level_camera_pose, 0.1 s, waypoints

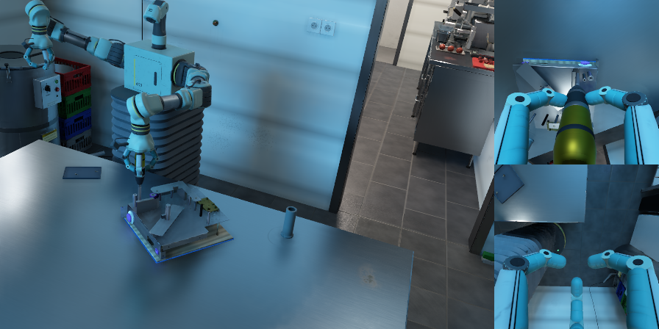R -819 677 2048, 0 100 0, -65 0 76, 36, tips 0 -26 133, 23 13 133, -22 13 133. L -275 807 1433, 1 100 -5, -92 3 40, 28, tips 0 22 132, 17 -13 131, -21 -7 131. Base. Camera 1025, 5 46 89, 99 -11 0
R295669762500600500435500576036t500500500i500500500m500500500 L431702608501600495408503540028t500500500i500500500m500500500 B500500500

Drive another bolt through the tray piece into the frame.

R295669762501600501435500576037t500499500i501500500m501499499 L431701608500600495408502540013t500485489i481515482m521511484 B500501500
